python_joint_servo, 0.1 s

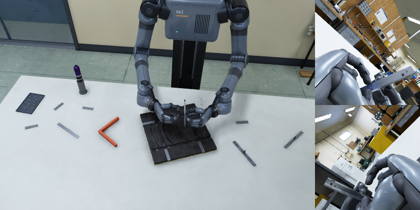R joints -3 13 -12 104 96 -40 13, 531 -23 140, 0 100 5, 100 0 -1, 12, tips 17 27 108, 26 66 109, 6 44 75, -13 40 67. L joints -1 15 -16 103 93 -35 13, 533 0 130, 0 -100 0, -100 0 0, 2, tips 17 -32 107, 25 -56 109, 6 -44 69, -13 -41 62. Torso joints 656. Base. Camera 1376 -25 1087, -68 -9 -73, -12 99 0
right.servo_j([-0.054, 0.229, -0.204, 1.818, 1.668, -0.694, 0.222])
right.gripper.move(0.012)
right.move_thumb(0.017, 0.027, 0.108)
right.move_index(0.026, 0.066, 0.109)
right.move_middle(0.006, 0.044, 0.075)
right.move_ring(-0.013, 0.040, 0.067)
left.servo_j([-0.023, 0.255, -0.287, 1.804, 1.621, -0.609, 0.229])
left.gripper.move(0.002)
left.move_thumb(0.017, -0.032, 0.107)
left.move_index(0.025, -0.056, 0.109)
left.move_middle(0.006, -0.044, 0.069)
left.move_ring(-0.013, -0.041, 0.062)
torso.move(0.656)
base.move(0.000, 0.000, 0.000)

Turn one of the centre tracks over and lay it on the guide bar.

right.servo_j([-0.042, 0.218, -0.222, 1.795, 1.711, -0.683, 0.184])
right.gripper.move(0.011)
right.move_index(0.025, 0.066, 0.109)
left.gripper.move(0.000)
left.move_thumb(0.018, -0.034, 0.106)
left.move_index(0.025, -0.053, 0.107)
